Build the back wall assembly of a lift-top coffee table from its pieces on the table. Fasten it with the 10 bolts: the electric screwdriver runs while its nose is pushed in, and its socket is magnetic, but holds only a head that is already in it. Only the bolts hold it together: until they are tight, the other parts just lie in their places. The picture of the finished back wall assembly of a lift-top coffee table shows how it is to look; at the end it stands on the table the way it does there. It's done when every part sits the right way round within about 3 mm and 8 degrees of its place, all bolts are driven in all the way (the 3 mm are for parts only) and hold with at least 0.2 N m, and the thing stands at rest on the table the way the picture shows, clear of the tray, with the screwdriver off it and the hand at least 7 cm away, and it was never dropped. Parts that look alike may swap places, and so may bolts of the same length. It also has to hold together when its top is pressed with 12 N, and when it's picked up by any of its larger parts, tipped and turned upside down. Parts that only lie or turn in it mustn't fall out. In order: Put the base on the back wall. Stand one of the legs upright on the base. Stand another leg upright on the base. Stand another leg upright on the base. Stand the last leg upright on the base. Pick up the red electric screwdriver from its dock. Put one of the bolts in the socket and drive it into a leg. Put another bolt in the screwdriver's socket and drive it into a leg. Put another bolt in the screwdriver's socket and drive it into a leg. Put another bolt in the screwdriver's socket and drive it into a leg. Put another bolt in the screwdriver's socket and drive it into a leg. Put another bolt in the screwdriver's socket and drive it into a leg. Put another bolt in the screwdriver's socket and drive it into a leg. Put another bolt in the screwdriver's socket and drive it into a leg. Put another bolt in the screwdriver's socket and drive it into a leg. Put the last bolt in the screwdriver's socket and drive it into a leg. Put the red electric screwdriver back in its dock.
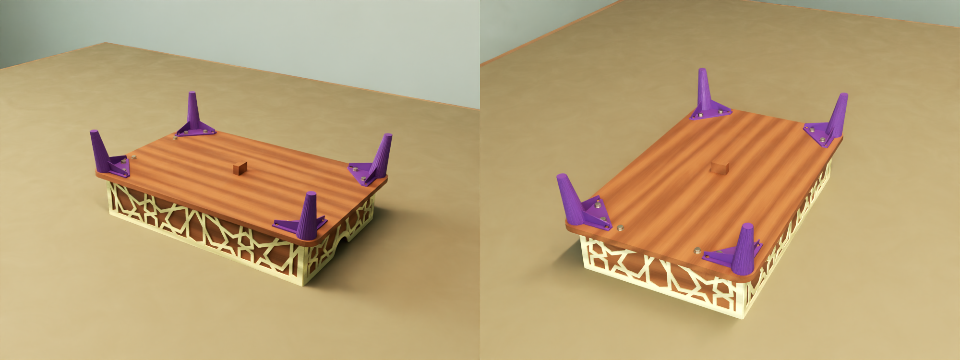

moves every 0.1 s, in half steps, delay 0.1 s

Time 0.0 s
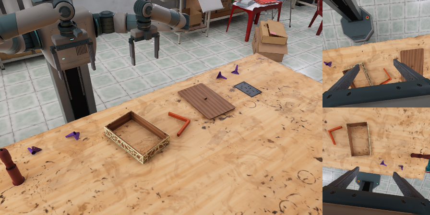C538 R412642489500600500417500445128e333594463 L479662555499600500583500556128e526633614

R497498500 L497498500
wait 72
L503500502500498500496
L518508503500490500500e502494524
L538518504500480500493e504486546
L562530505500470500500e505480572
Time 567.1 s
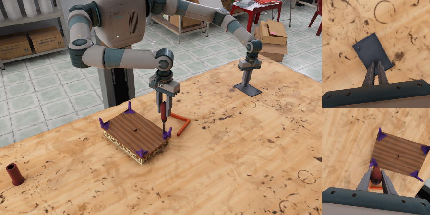C538 R503686476501600500419500559035e419620492 L634730600499600500403499477011e595644674

L499460514
L498454519
L497456520500500500503
L497468518
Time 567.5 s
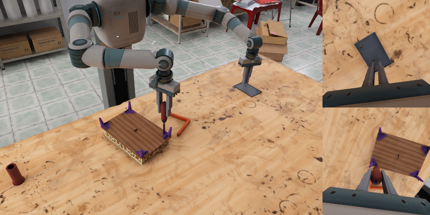C538 R503686476500600500419500559035e419620492 L634724602499600499403499477011e595642677

L497482510500500500496
hold
hold
hold
hold
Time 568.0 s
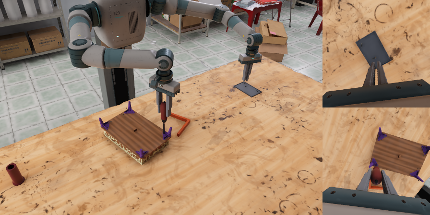C538 R503686476501600501419500559035e419620492 L634722604499600499403499477008e595640679

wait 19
R497504500
R497500500
R494496505498500496500
R483496512491500485500
R471498521484500475500
R462502526480500467500
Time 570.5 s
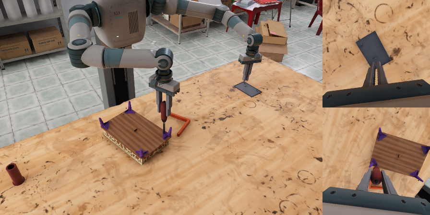C538 R503686477502600499419502559035e417620491 L634722604499600500403499477008e595640679

R456504527478500463500
R456508527478500463500
R456510527477500464500
R459514527477500464500
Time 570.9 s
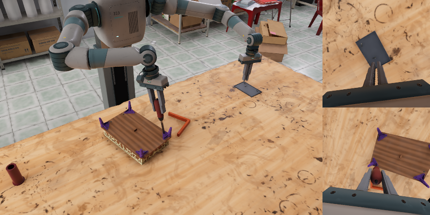C538 R497686480520597487422524558035e398622488 L634721604499600499403499477008e595640679

R464512523479498468500
R474502518
R482488514
R488474509500500497500
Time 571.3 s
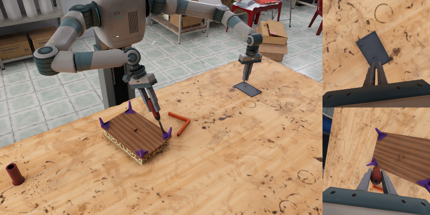C538 R492688484537590476428544553035e383627489 L634721604499600499403499477008e595640679

R494466508
R495472506
hold
hold
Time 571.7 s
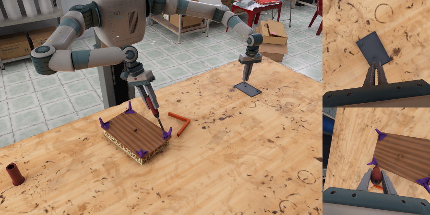C538 R491685485538589476428545553035e381626489 L634722604499600500403499477008e595640679

hold
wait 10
R496490502 L497496500501502498500
R498468506 L499496502501510498500
R505444514497496500500 L500496500501520498500
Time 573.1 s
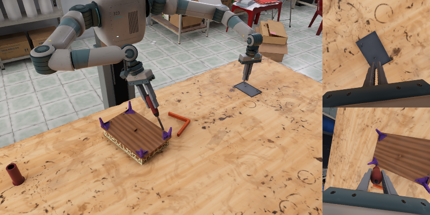C538 R491684485538589476428545553035e381625489 L634722604499600500403499477008e595640679

R516430528495488504500 L501496498500530500500
R530430543491478511500 L504494498498538499500
R540446559489468517500 L505494496498544499500
R547458570487460520500 L507494498500548497500
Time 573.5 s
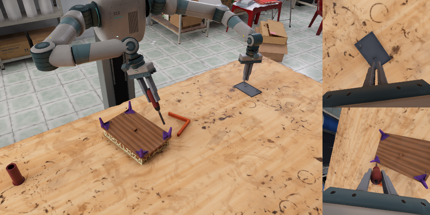C538 R493676488537590476425544549035e384621488 L634721603500600500401500490008e595640679

R549470574486456522500 L507494498501552498500
R550476576486456522500e595460505 L505494496501552498500
R550476576487456520500 L505494496501552498500
R550478579487454520500 L504494498501552498500
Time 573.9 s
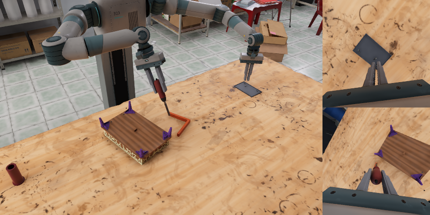C538 R501671498532592477412538529035e398614488 L636721603501600500401501516008e595640678

R550476579488454521500 L504494498501552498500
R552478580488454521500 L504494498501552498500
R551476578488454521500 L505494496501550498500
R550476576490454520500 L505494496501550498500
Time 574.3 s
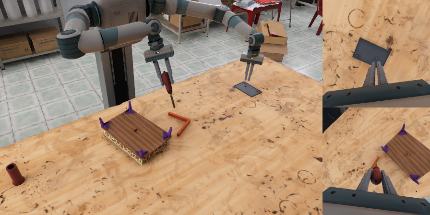C538 R509668510527594478404528504035e413608491 L637721602501600500409501542008e596640677

R550476576490452520500 L505494496501550498500
R550476576492452519500 L505494496501552498500
R551478578492452519500 L505494496501552498500
R550484576492454519500 L507496498501552498500
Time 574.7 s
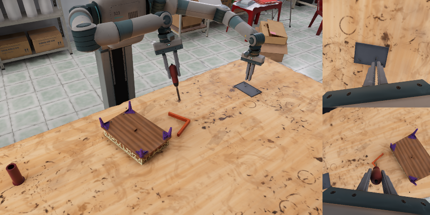C538 R517665521521595479404517479035e427603495 L638720602502600500424501565008e596640676

R546500571492454519500 L506498499501550498500
R536520561494458518500 L506500499503550500500
R524536541495462516500 L503502500503550500500
R512540524496470512500 L500504500503546500500
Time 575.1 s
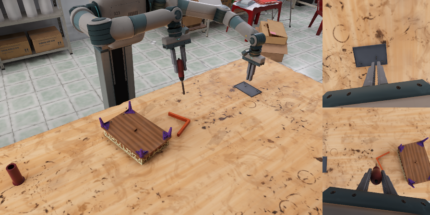C538 R525664532516597480410506456035e441601502 L639720601503600500444501583008e596640675

R501530511 L497504500501540498500
R498514506500490503500 L497502500501530498500
L497500500500520500500
hold
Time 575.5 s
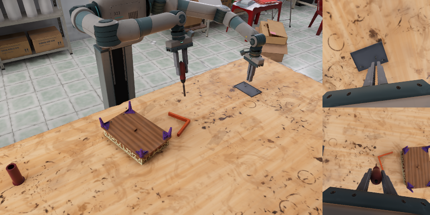C538 R526670535513597481416500445035e445603503 L640721601503600501463501593008e596640675

hold
R497498500
hold
hold
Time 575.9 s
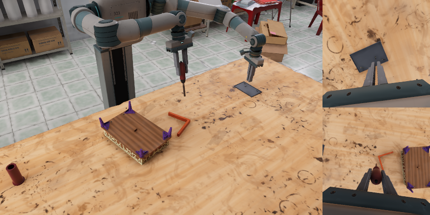C538 R526670535513597481417501445035e445604503 L640721601503600500468500595008e596640675

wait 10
L497502500
L496514499
L494526498501498498500
L494534498
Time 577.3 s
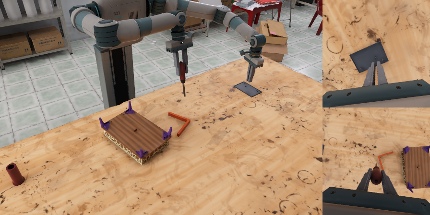C538 R526670535513597481417501445035e445604503 L640723601503600500468500595008e596640675

L494536498
L493536499498498499500
L493530499
L494520501
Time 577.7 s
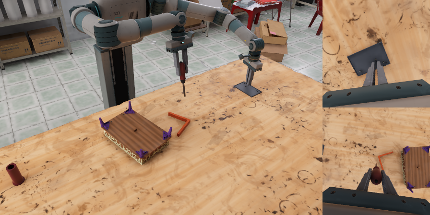C538 R526670535513597481417501445035e445604503 L639729601503600501467500594008e595643673

L496508499500498500500
hold
hold
hold
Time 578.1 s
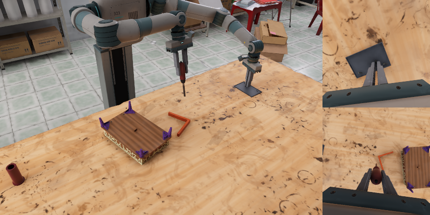C538 R526670535513597481417501445035e445604503 L639731600503600501466500594008e595644673

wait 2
L499500502
L499502502
L499504502
L499504502
L499504502
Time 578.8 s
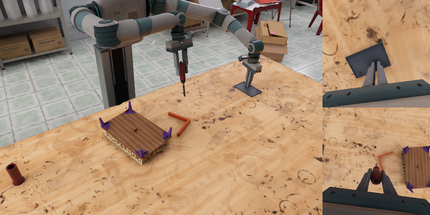C538 R526670535513597481417501445035e445604503 L639731601503600501466500594008e595644673

L499504502
L498506503
L497496500
hold
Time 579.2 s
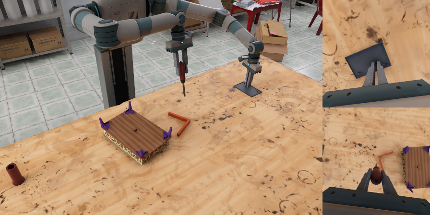C538 R526670535513597481417501445035e445604503 L639732601503600501466501594008e595644673

hold
hold
hold
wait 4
L499498502500500500492
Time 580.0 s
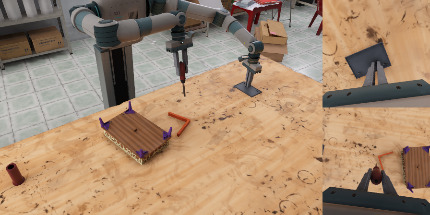C538 R526670535513597481417501445035e445604503 L639732601503600501466500594008e595644673

hold
hold
L496496502
hold
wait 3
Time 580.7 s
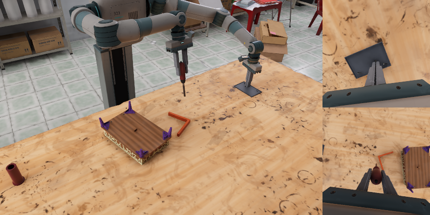C538 R526670535513597481417501445035e445604503 L639732601503600501466500594002e595644673

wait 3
R505498506 L497486500
R522502520 L497462500
R535514530 L485442493498500503500
R535532530 L460436477491498511500
R524540521 L431446459486496522500
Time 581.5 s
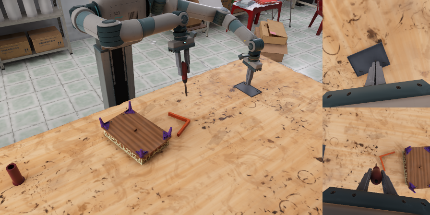C538 R530671538513597482417500445035e448604505 L638727600502600500466501594002e595643674

R511530511 L406464442480494532500
L390478433477492540500
R499502502 L384488425474492543500
L382490424473492545500
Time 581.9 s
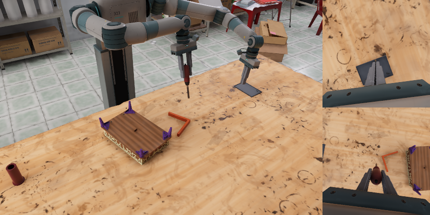C538 R532676539513597481417500445035e451607507 L625722592487599490463504593002e595642675

L380488423473492545500
L382486421473492545500
L382484421474492546500
L384482421474492546500
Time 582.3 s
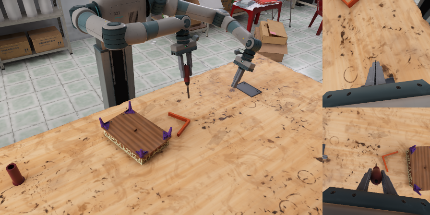C538 R533676540513597481417500445035e451607507 L608720580466591476457507590002e595646673

L385484423474492546500
L386484425474492546500
L382484427476494547500e486550476
L384484428476494547500
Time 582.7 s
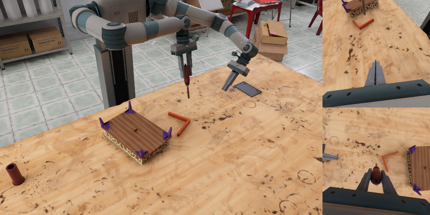C538 R533676540513597481417501445035e451607507 L591718568447577464452508587002e593652671

L385484426476494547500
L388482426476494547500
L389482424476494547500
L391480425478496548500
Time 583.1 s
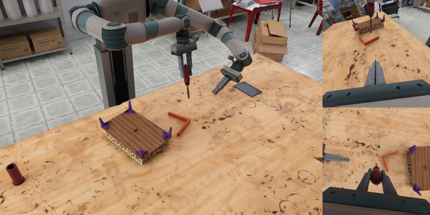C538 R533676539513597481417500445035e451608507 L574716557432557454448506585002e590660668

L392478427478496548500
L396480429479496547500
L401484436480496542500
L407492441484496533500
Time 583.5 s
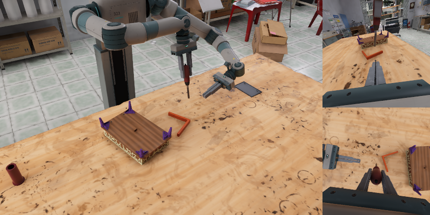C538 R533676539513597481417501445035e451608507 L558714546421532448445502584002e585672662

L415504447490498523500
L426514452e469536458
L431522459
L445522467
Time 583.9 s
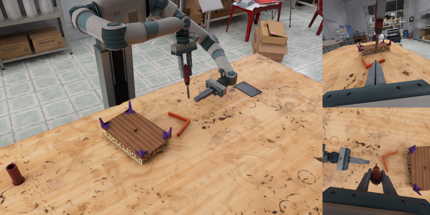C538 R533676540513597481417500445035e451608507 L545715538419519445444500583002e579681656

hold
L480506490
hold
hold
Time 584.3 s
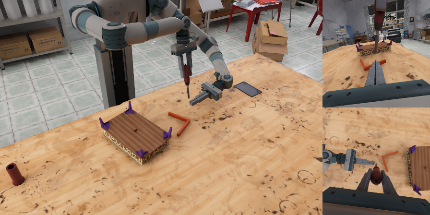C538 R533676540513597481417501445035e452607507 L540717534419519445444500583002e577683652

hold
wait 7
R502504504
R511512509
R515520509
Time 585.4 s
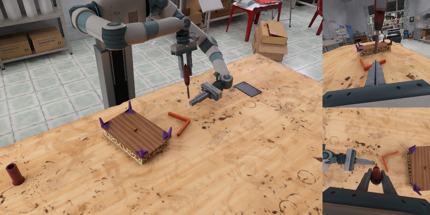C538 R533677540513597481417501445035e452607507 L540717534419519445444500583002e576683652

R515526509
R508522506
hold
R499502502498500499500
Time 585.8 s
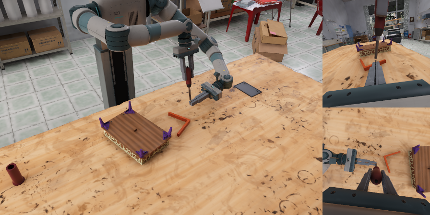C538 R535681541513597481417500445035e454610509 L540717534419519445444500583002e577683652

hold
hold
hold
hold
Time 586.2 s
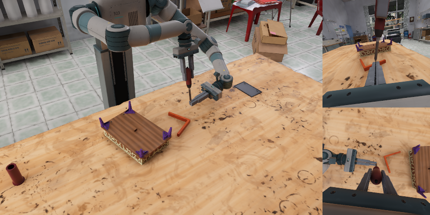C538 R535681541513597481417500445035e454610509 L540717534419519445444500583002e576683652

R497498500
R497500500
R497502500
R497504500
R499504502
R499506502
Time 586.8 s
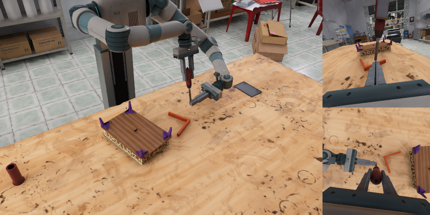C538 R535682541513597481417500445035e454611509 L540717534419519445444500583002e576683652

hold
R496494502
hold
hold
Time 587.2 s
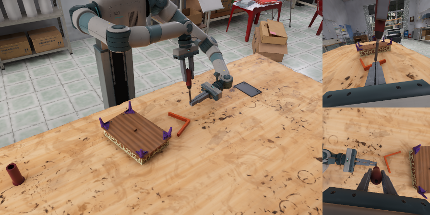C538 R536683541513597481417500445035e455611509 L540717534419520445444499583002e577683652

hold
R497496500
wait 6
R499496502
hold
R500496500
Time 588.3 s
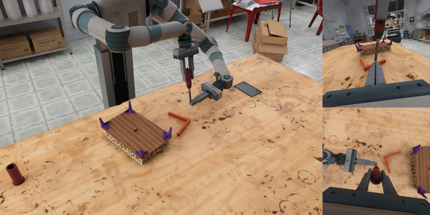C538 R535682541513597481417500445035e455611509 L540717534419519445444500583002e576683652

R500498500500500500500
R501496496503500502500
R503496492506500502500
R507494485512500507500
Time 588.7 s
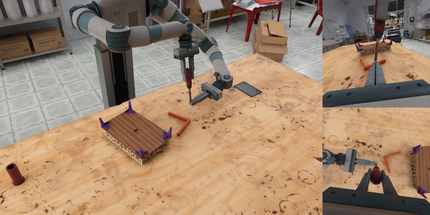C538 R536682541512597481417500445035e455611509 L540717534419519445444499583002e577683652

R513492477520500513500
R518492471528500516500
R520494468529500518500
R515496474523512513500
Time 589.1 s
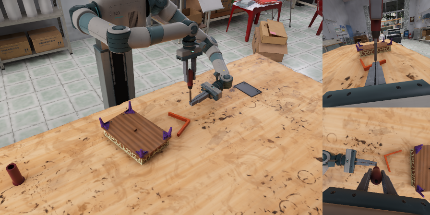C538 R538682538506599491417500445035e456612510 L540717534419519445444500583002e576683652

R509496485514528508500
R502496494506542502500
R498498499502550501500
R496498499500554500500
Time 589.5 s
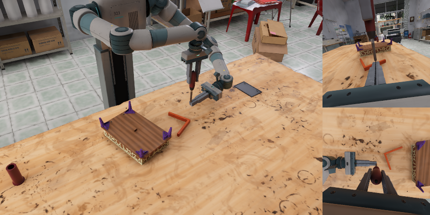C538 R540681534499600501411500454035e458614511 L540717534419519445444499583002e577683652

R496498499498556499500
R496498499498556499500
R497498500498556499500
R497498500500554500500
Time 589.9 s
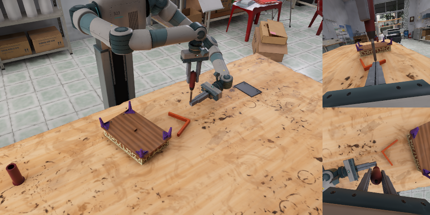C538 R540681534500600501402500480035e458614511 L540717534419520445444499583001e577683652

R497498500500554500500
R497498500500554500500
R497498500498556499500
R496498499498556499500
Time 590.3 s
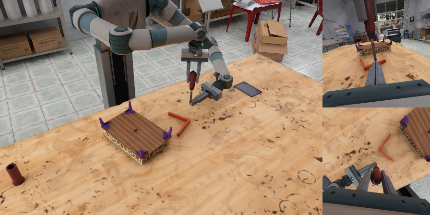C538 R540681534500600502400500509035e458614511 L540717534419520445444500583002e577683652

R496498499498556499500
R496498499500556500500
R497498500500554500500
R497498500500554500500
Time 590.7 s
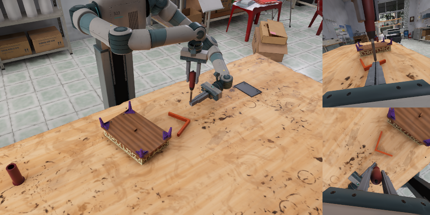C538 R540681534501600502407500538035e457614510 L540717534419520445444500583002e577683652

R497498500500554500500
R497498500500544500500
hold
hold
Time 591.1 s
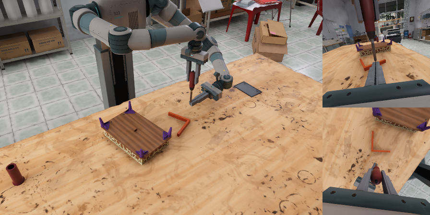C538 R540681534501600502421500562035e457614510 L540717534419519445444500583002e576683652

hold
hold
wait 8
R497498500497496500500
R497498500497482500500
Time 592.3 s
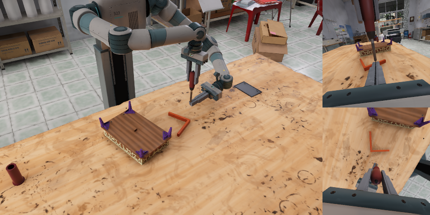C538 R540681534501600502425500566035e457614510 L540717534419520445444500583002e577683652

R497498500497466500500
R497498500500454500500
R496498499500448500500
R497498500500446500500
